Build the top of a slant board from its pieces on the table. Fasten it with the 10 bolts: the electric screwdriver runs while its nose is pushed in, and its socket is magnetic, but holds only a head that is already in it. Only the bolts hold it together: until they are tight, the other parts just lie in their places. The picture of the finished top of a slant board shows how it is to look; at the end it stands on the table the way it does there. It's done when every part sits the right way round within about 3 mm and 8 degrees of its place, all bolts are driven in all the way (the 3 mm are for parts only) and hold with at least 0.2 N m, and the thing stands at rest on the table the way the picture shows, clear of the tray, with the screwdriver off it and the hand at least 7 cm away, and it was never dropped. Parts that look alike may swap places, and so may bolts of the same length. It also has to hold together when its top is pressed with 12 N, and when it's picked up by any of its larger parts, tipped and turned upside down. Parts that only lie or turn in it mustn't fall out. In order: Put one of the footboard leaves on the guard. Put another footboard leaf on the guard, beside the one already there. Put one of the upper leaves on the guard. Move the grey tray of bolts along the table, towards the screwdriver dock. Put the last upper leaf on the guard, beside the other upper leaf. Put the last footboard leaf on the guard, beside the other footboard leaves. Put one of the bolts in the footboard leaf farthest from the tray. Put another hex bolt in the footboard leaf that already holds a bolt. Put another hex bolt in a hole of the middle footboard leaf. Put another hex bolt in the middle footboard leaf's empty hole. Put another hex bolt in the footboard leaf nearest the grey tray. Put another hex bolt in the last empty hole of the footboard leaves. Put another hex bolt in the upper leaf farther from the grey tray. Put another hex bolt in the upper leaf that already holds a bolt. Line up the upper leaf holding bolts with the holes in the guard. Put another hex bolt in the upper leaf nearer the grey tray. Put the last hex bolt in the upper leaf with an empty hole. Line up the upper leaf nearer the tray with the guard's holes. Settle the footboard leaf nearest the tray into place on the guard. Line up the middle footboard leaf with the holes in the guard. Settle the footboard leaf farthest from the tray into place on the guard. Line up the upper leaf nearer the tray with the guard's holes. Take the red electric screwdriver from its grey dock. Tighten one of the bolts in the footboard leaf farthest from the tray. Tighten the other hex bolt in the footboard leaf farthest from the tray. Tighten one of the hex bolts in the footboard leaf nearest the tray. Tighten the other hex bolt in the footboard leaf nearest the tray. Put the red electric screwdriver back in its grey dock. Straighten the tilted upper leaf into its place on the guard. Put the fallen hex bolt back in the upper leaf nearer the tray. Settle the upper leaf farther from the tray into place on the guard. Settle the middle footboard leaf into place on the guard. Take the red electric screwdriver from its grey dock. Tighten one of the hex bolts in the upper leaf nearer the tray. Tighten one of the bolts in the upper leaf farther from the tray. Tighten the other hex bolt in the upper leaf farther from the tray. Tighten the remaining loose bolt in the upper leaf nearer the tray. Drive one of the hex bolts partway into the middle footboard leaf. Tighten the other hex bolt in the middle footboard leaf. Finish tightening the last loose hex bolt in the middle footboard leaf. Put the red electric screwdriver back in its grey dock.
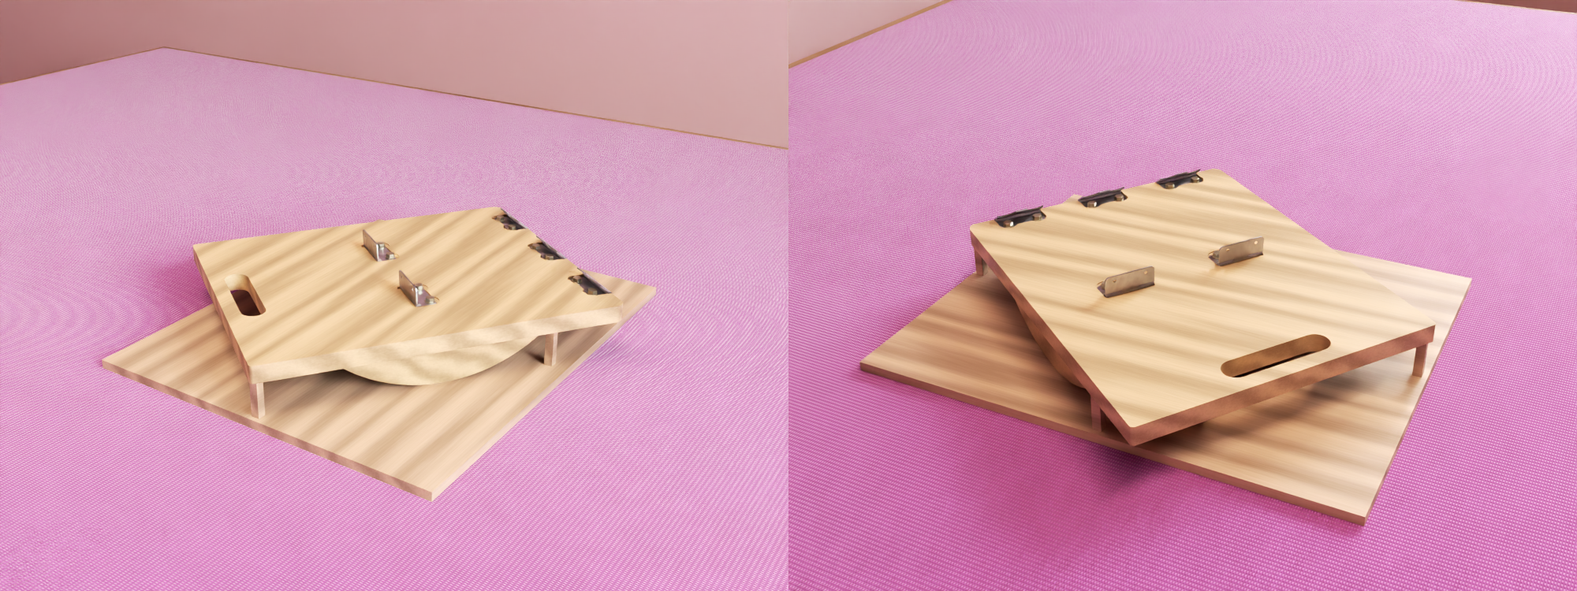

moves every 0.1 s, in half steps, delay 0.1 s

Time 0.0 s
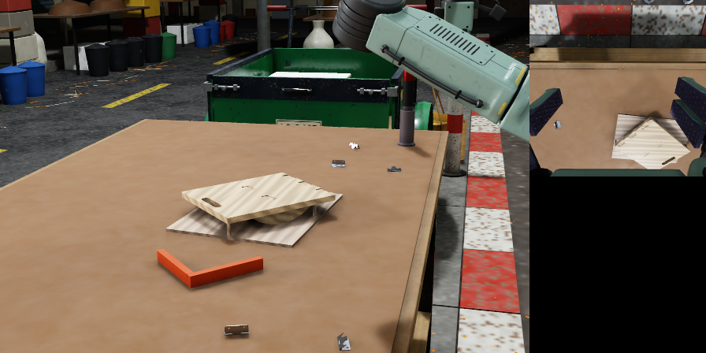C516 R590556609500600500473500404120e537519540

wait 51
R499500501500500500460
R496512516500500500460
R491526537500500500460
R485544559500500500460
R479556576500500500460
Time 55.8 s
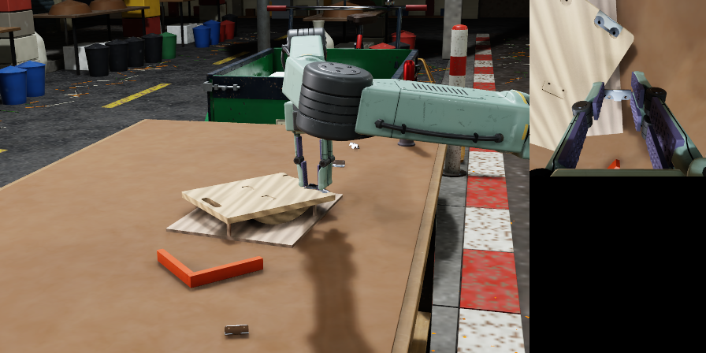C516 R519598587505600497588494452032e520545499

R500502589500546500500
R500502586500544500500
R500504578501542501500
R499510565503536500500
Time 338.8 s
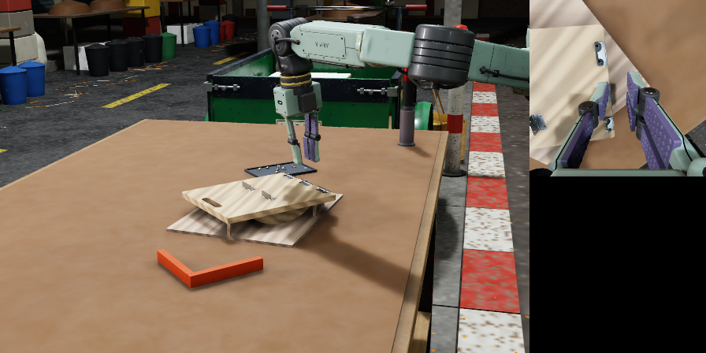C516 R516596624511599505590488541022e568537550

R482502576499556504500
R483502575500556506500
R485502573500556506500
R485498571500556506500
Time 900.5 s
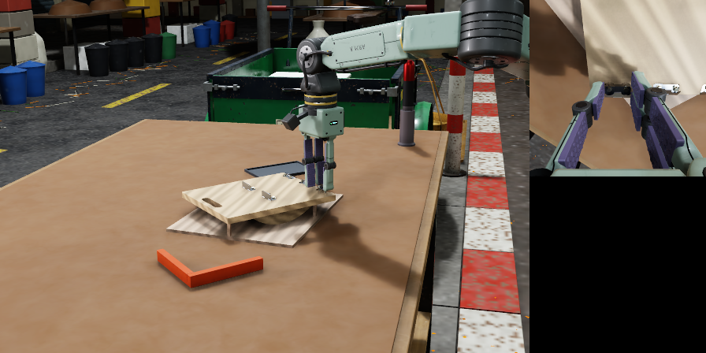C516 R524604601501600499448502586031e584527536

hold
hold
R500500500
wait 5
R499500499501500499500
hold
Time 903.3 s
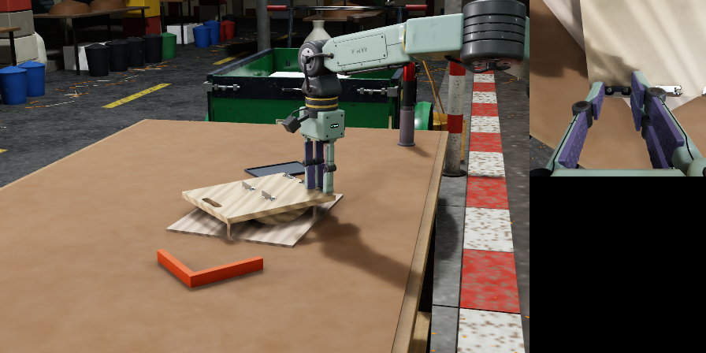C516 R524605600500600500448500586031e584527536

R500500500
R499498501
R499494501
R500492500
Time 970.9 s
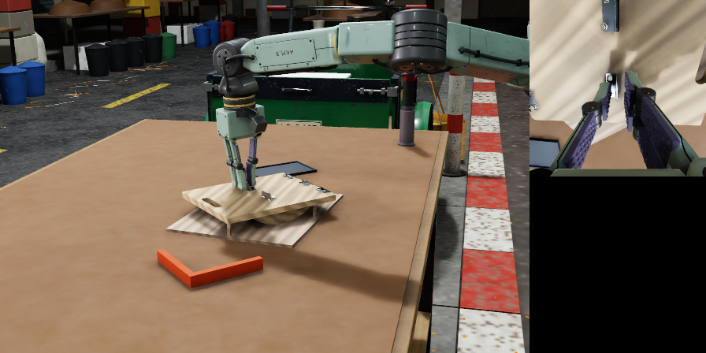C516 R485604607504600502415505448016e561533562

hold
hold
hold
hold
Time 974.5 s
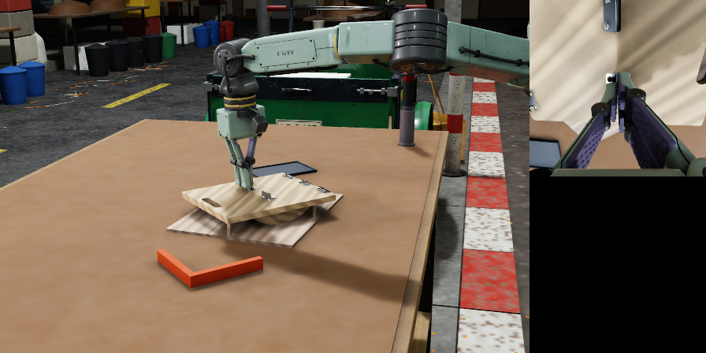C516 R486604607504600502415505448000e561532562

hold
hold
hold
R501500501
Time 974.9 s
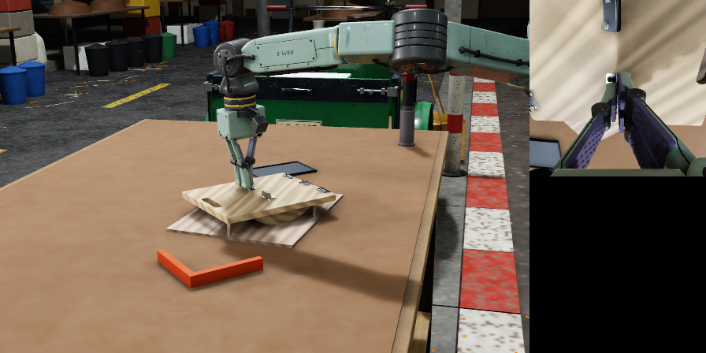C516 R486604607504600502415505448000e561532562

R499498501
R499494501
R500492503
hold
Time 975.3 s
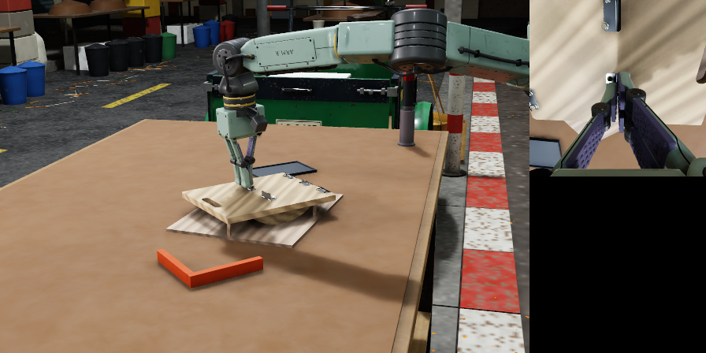C516 R486604607504600502415505448000e561532562

hold
hold
hold
hold
hold
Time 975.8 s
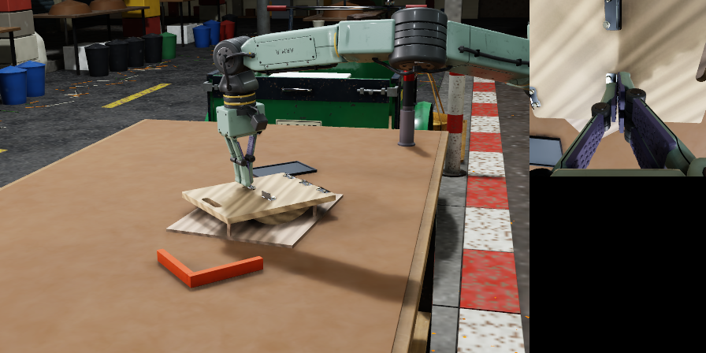C516 R486603608504600503415505448000e561532562

hold
hold
R500498500
R500494500
R500492500
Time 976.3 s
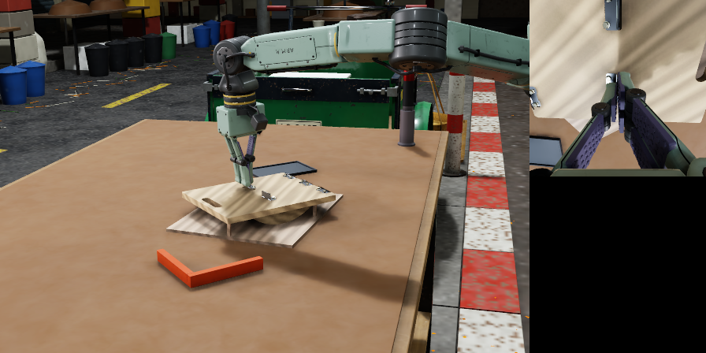C516 R486603608504600502415505448000e561532562

hold
hold
hold
hold
hold
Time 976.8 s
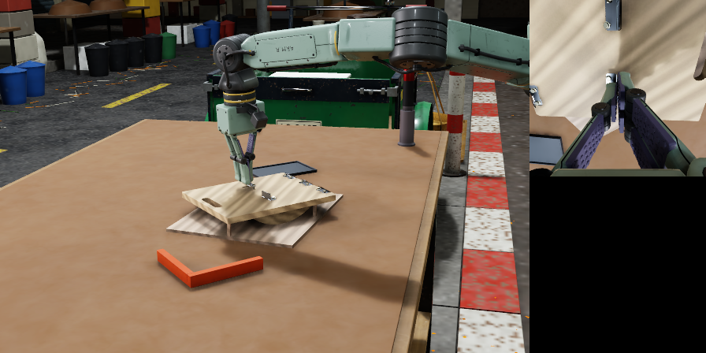C516 R486602607504600502415505448000e561531562

hold
hold
hold
hold
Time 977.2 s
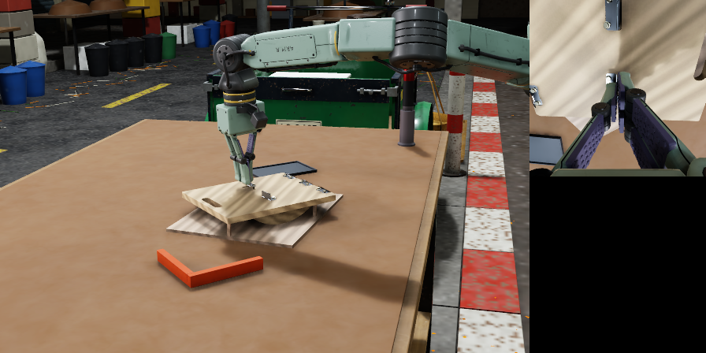C516 R486602607504600502415505448000e561531562

R499500499499500499500
hold
hold
hold
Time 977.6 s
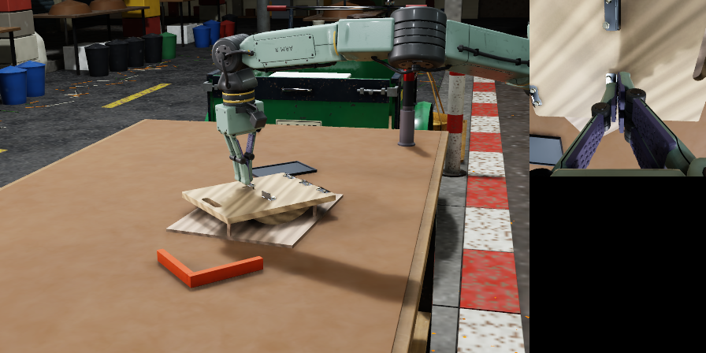C516 R485602607505600502415505448000e561532563

hold
hold
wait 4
R501502499501500501500
R501502499504500501500e504508487
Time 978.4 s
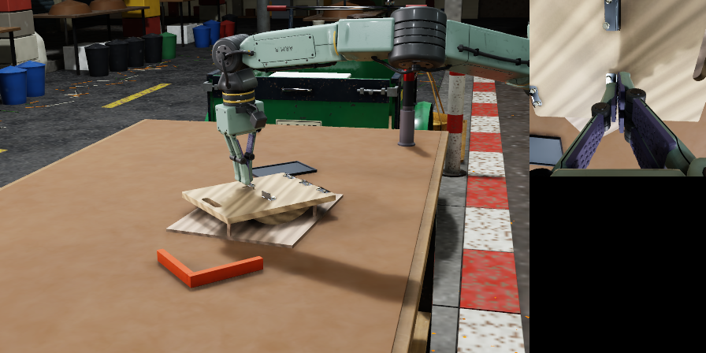C516 R485602607505600502415505448000e561532563

hold
hold
R500500500
hold
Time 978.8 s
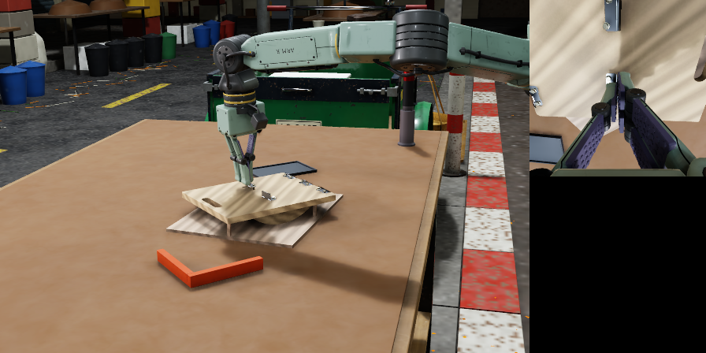C516 R486602607504600504415506448000e562533561

hold
hold
hold
hold
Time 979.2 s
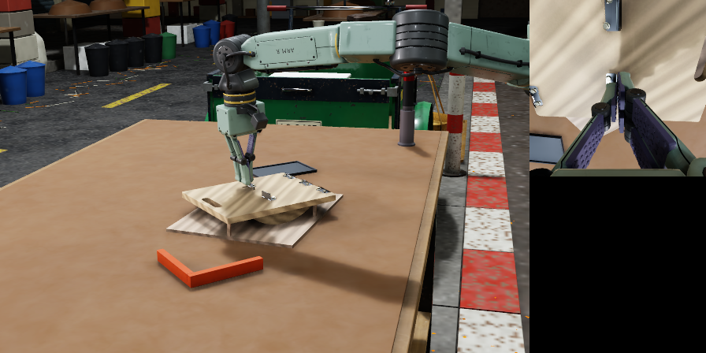C516 R486602607504600504415506448000e562533561

R500500500499500501500
R500500500496500501500
R501500501496500501500
R501500501
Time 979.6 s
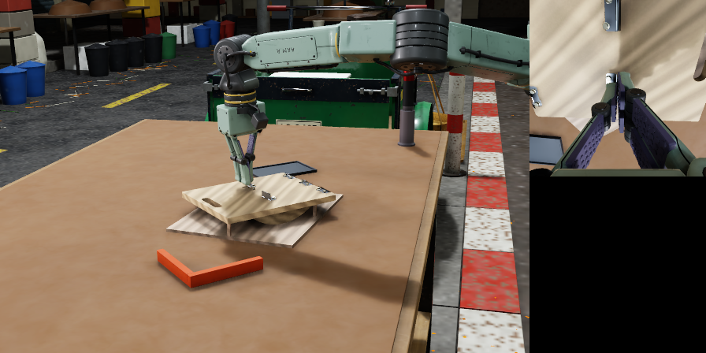C516 R486602607504600502415504448000e562532561

hold
hold
hold
hold
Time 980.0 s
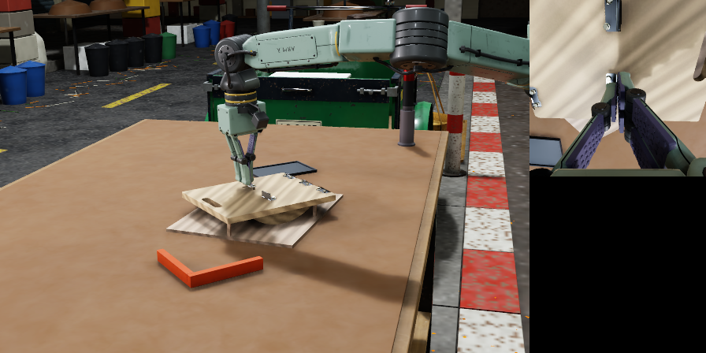C516 R486603607503600502415504448000e562532561

hold
hold
hold
R500500500501500499500
R500498500503500497500
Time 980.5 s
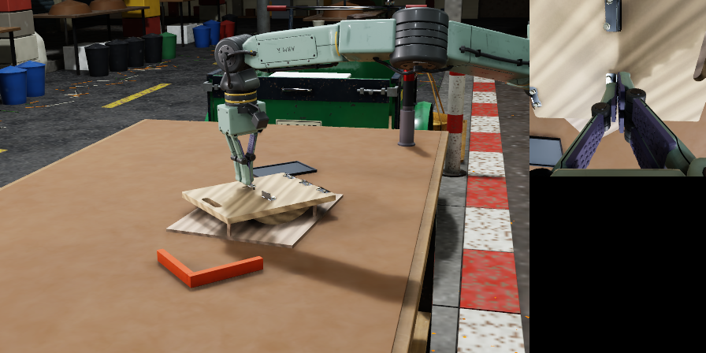C516 R486602607503600502415504448000e562532561

hold
R500500500501500499500
hold
hold
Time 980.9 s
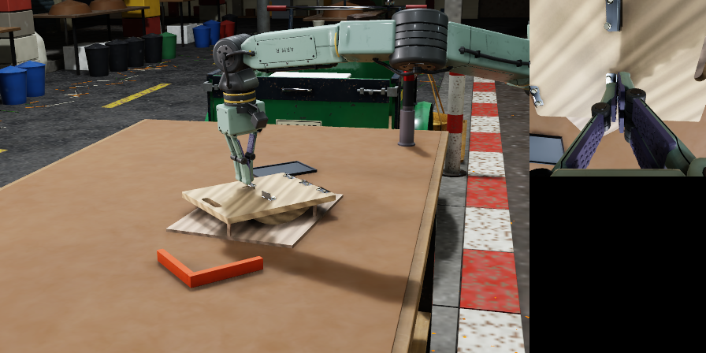C516 R486602607505600503415506448000e561532562

hold
hold
hold
hold
hold
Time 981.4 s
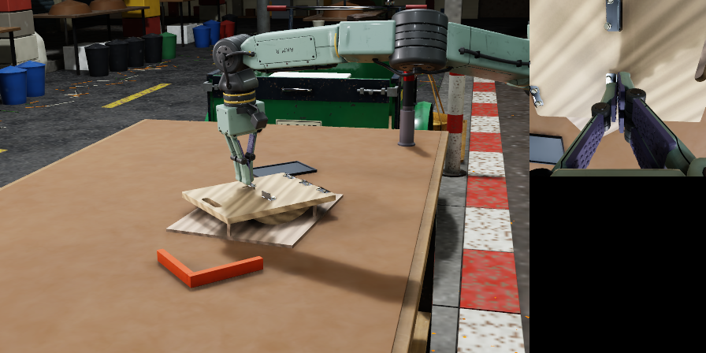C516 R486602607505600503415506448000e561532562

R499500499
R499500499497500500500
hold
hold
hold
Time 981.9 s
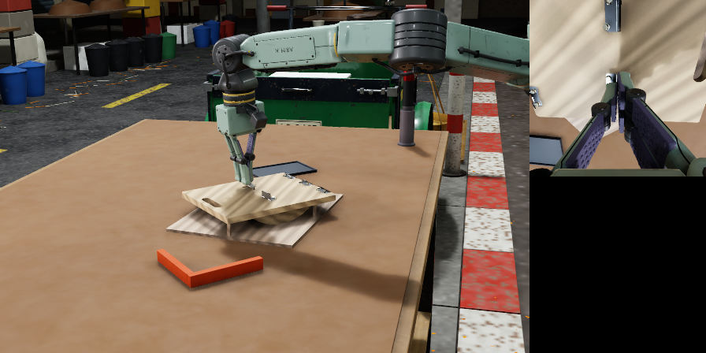C516 R486602607505600502415505448000e561532562

hold
hold
hold
hold
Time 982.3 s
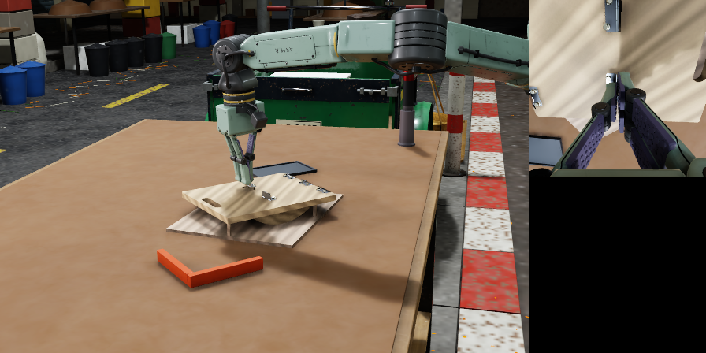C516 R486602607505600502415505448000e561532562

hold
R500500500501500501500
hold
R500500500501500501500
hold
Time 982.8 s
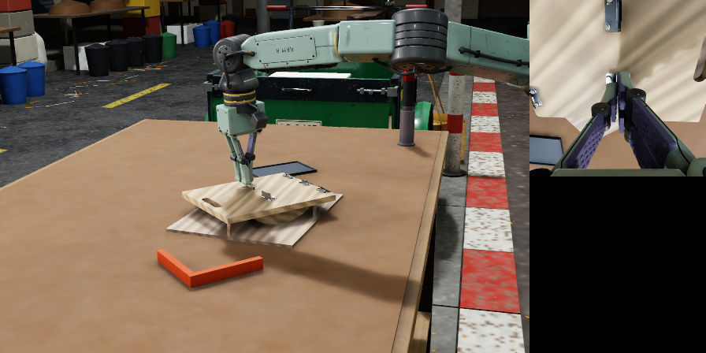C516 R486602607504600503415505448000e561532562

hold
hold
hold
hold
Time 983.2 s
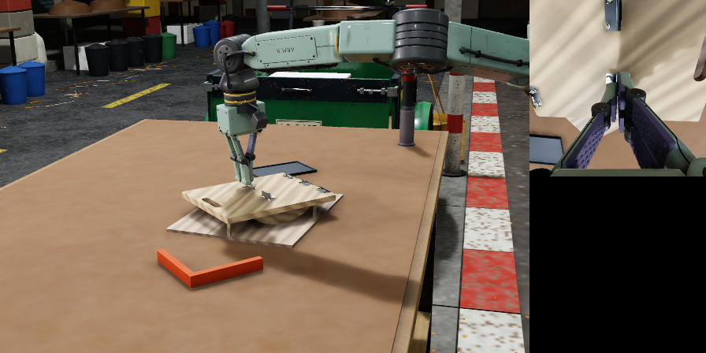C516 R486602607504600503415505448000e562532561

hold
hold
R500498500499500501500
hold
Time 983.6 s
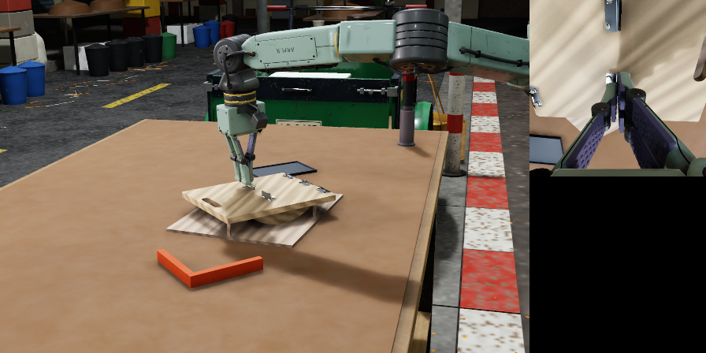C516 R486602607504600503415505448000e562532561

R500500500497500503500
hold
hold
hold
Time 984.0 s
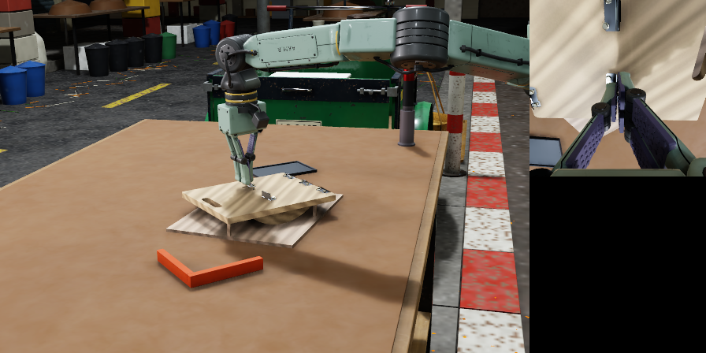C516 R486602607502600501414503448000e562532561

hold
hold
hold
hold
hold
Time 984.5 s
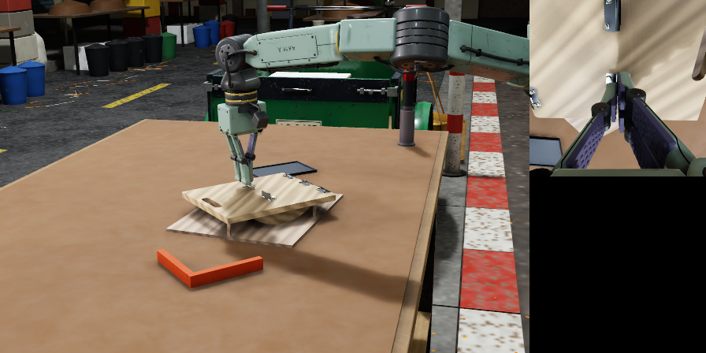C516 R486602607502600501414503448000e562531561

R500502500
R501508501
R501510501
hold
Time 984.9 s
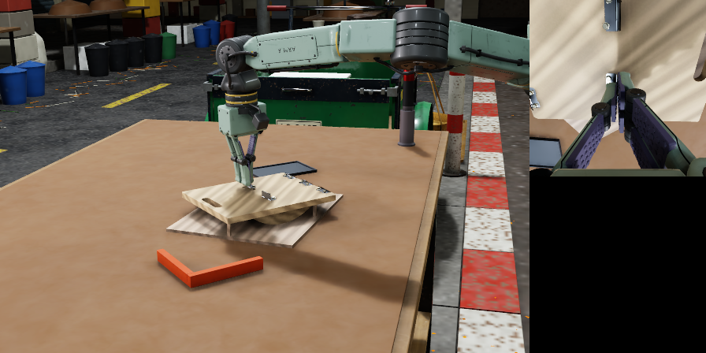C516 R486603607502600501415503448000e562532561

hold
R500500500
hold
hold
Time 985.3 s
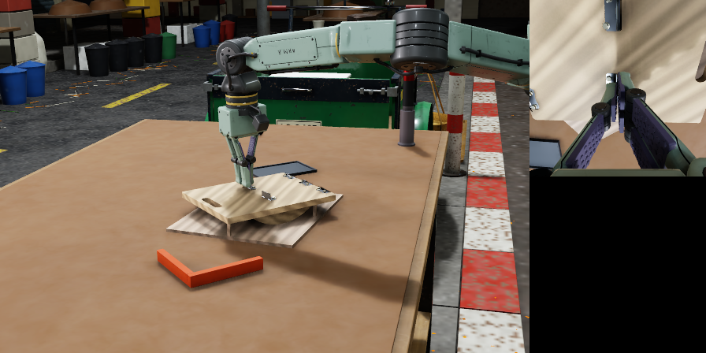C516 R486604607502600501415503448000e562532561

hold
hold
hold
R500498500
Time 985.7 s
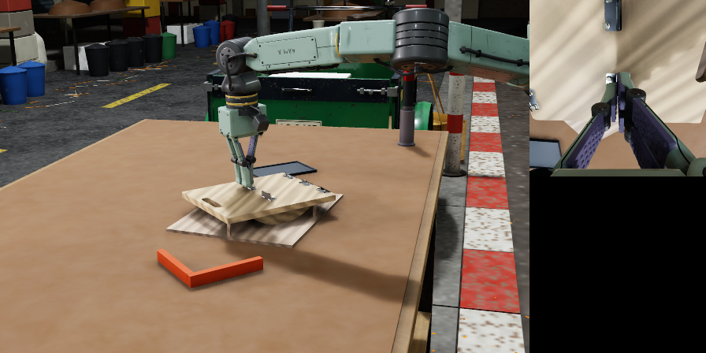C516 R486604607502600501414503448000e562532561

R500496500
R501494499
R501492499
hold
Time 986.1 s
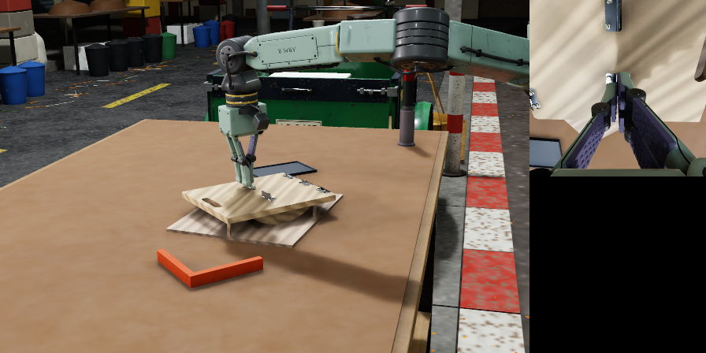C516 R486603607502600501414503448000e562532561

hold
hold
hold
hold
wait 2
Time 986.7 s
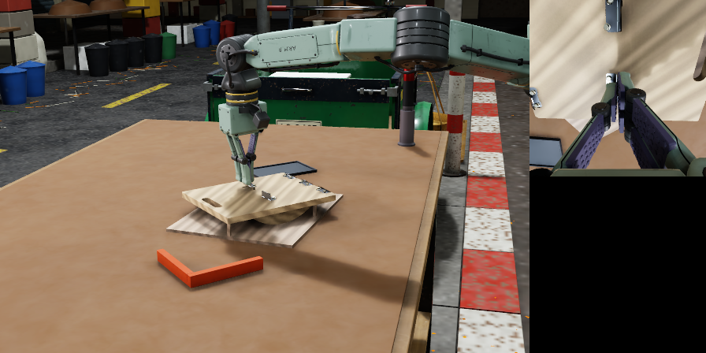C516 R486602607502600501414503448000e562531561

hold
hold
R500500500503500500500
R499500499
hold
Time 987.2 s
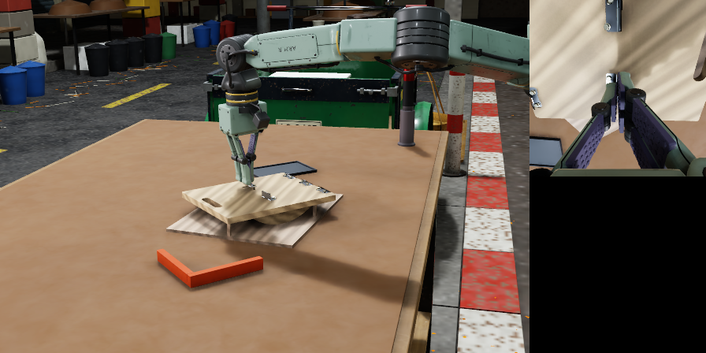C516 R486602607502600502414503448000e562532561

hold
hold
hold
hold
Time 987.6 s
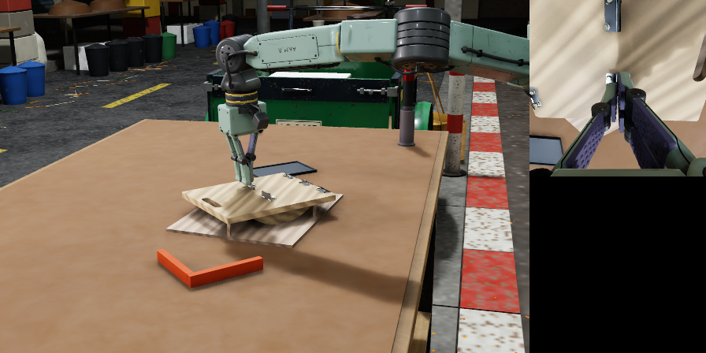C516 R486602607502600503414503448000e562532561

hold
hold
hold
hold
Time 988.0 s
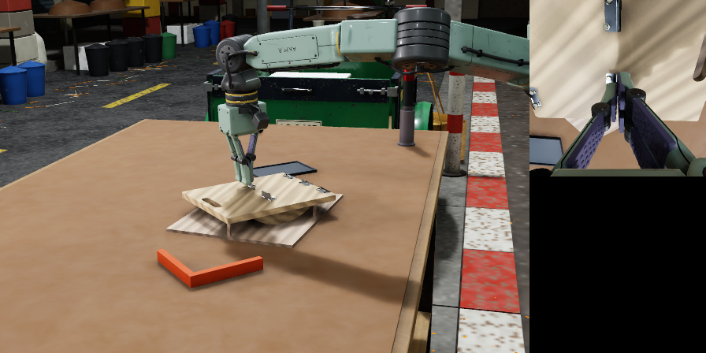C516 R486602607502600503414503448000e562532561

R499500501500500497500
hold
hold
hold
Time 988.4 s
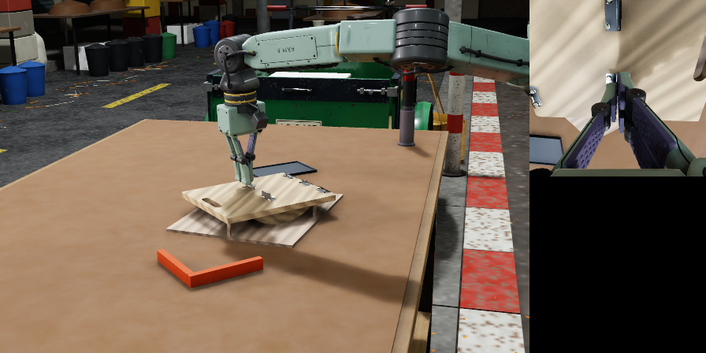C516 R486602607504600503415505448000e562532561

hold
hold
hold
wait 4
R500500497
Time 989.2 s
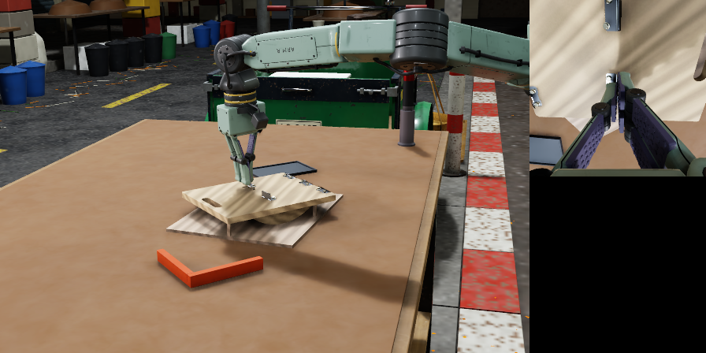C516 R486602607504600503415504448000e562532561

hold
hold
R500500500501500501500
hold
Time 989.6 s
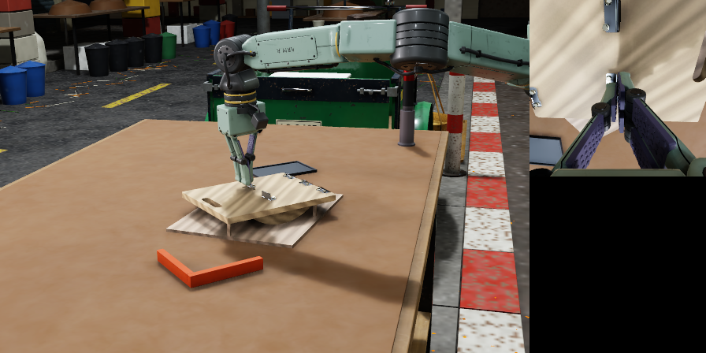C516 R486603607504600503415504448000e562532561

hold
hold
hold
hold
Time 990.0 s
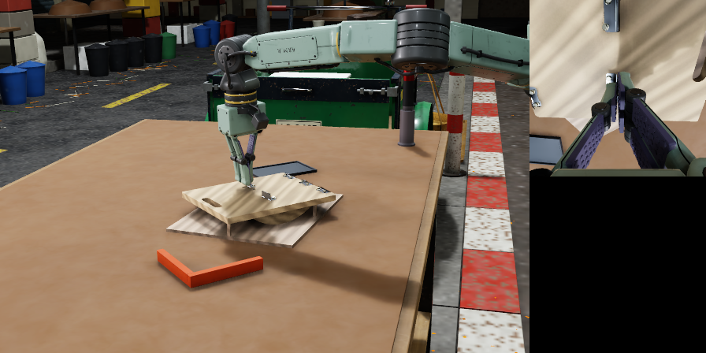C516 R486602607503600503415504448000e562532561

hold
hold
R500500500503500500500
hold
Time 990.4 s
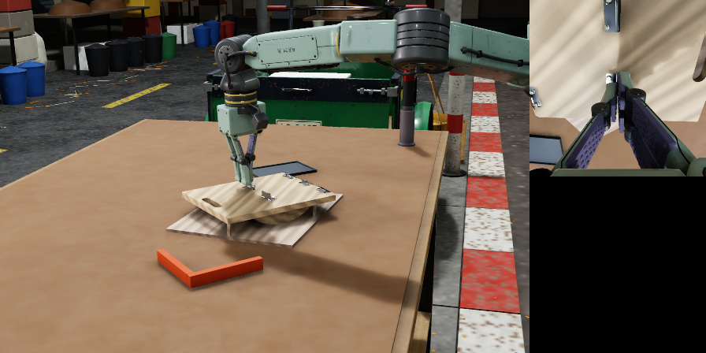C516 R486602607503600503415504448000e562532561

hold
hold
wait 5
R500500500499500499500
R499500501496500496500
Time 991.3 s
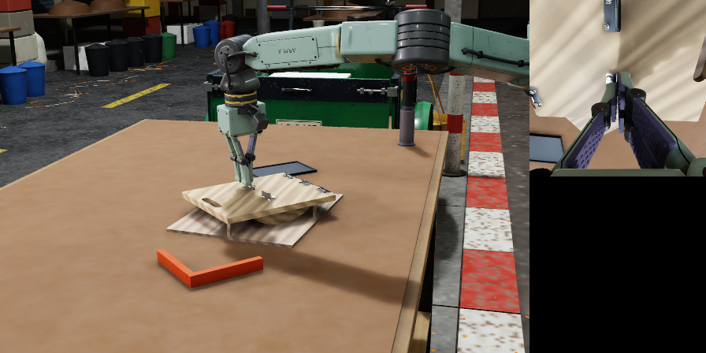C516 R486602607503600504415505448000e562532560

hold
R499500501
hold
hold
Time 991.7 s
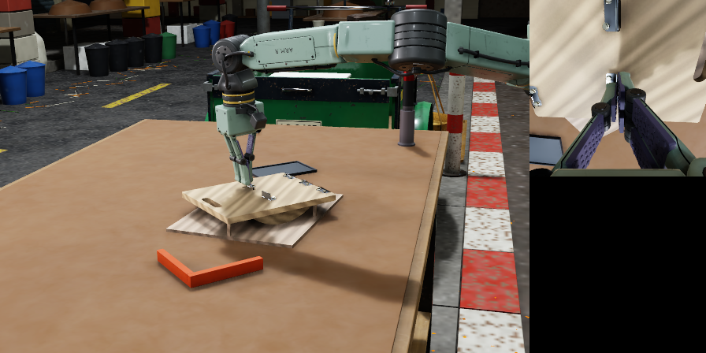C516 R485602607505600503415506448000e561532562

hold
hold
hold
hold
R500502500
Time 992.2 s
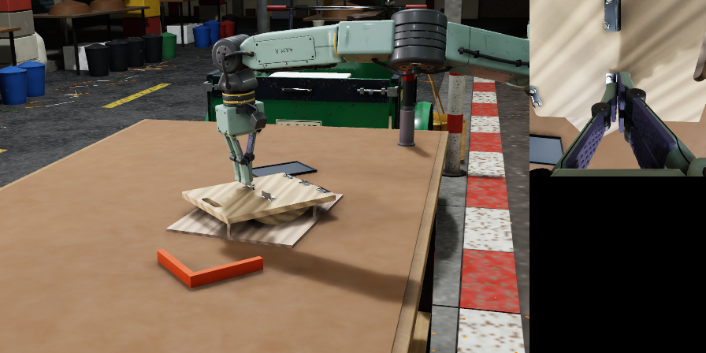C516 R485602607505600503415506448000e561532562

R500506500
R501508499
R500506500
R500502500
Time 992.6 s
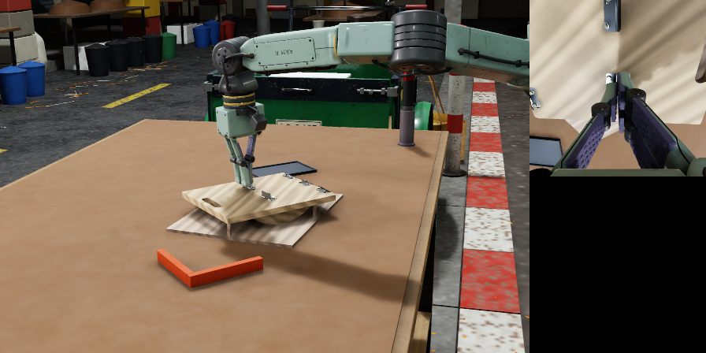C516 R486604607505600503415506448000e561533562

hold
hold
hold
hold
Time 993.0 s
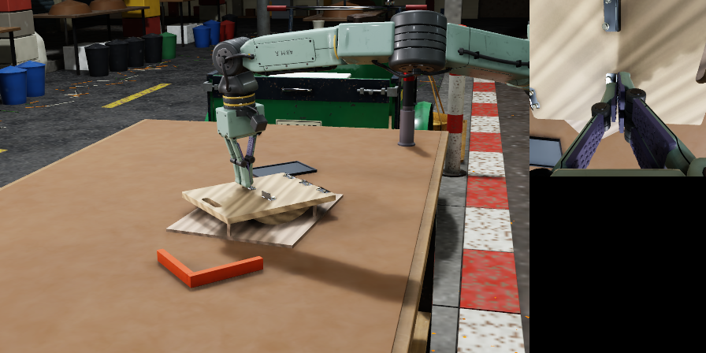C516 R486604607505600503415506448000e561533562

hold
hold
hold
R500500500497500500500
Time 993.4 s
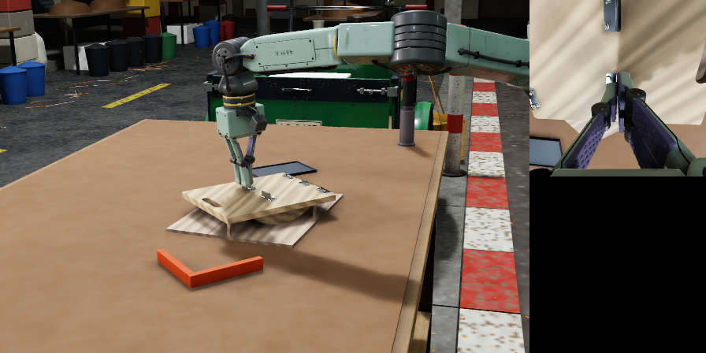C516 R486604607505600503415506448000e561533562

R500500500493500498500
hold
R500498500497500500500
hold
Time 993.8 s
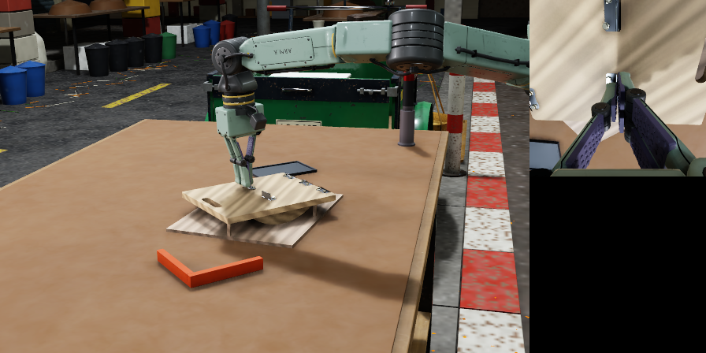C516 R485604607505600499415504448000e560533563

hold
hold
hold
hold
